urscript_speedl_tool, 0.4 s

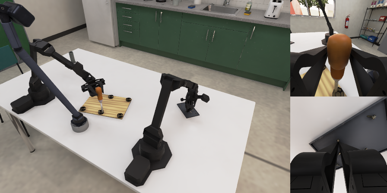R 292 858 944, -1 100 -1, 15 1 99, 2. L -271 695 919, 58 12 -80, -81 0 -59, 37. Camera 1633, 0 62 79, 100 0 0

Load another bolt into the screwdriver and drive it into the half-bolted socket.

speedl(in_tool([0.000, 0.000, 0.000, 0.00, 0.00, 0.00]), a=5) # right
rq_move(255) # right
speedl(in_tool([0.003, -0.003, 0.004, -0.02, -0.03, -0.03]), a=5) # left
rq_move(130) # left
